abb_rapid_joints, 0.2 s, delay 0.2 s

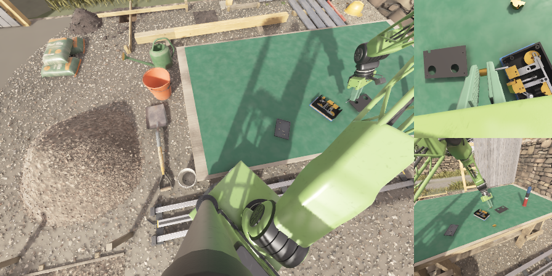R joints -10 49 93 -39 56 -39, 895 13 75, -9 -54 -84, -97 23 -4, 16. Torso joints 578. Base. Camera -22 235 713, 25 26 -93, 72 -69 0
MoveAbsJ [-9.6,49.1,93.5,-38.5,56.3,-39.2], vmax, fine, tool0;
g_MoveTo 15.6;
Set_torso [577.9];
Set_base [0.0,0.0,0.0];

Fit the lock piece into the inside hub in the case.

MoveAbsJ [-16.1,48.8,99.0,-43.7,55.3,-36.8], vmax, fine, tool0;
g_MoveTo 0.0;
